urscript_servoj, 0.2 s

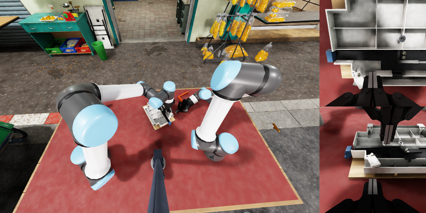R joints -14 18 131 100 46 31, 398 -196 44, -35 81 -47, 91 40 1, 0. L joints 45 24 100 124 90 -20, 383 -99 90, -1 -1 -100, 91 41 -1, 0. Camera -89 -5 852, 56 -4 -83, -6 -100 0
servoj([-0.2479, 0.3147, 2.2814, 1.7469, 0.8099, 0.5407]) # right
rq_move(255) # right
servoj([0.7926, 0.4227, 1.7438, 2.1579, 1.5727, -0.3528]) # left
rq_move(255) # left

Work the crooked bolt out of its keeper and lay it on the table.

servoj([0.7927, 0.4336, 1.7454, 2.1703, 1.5726, -0.3527]) # left
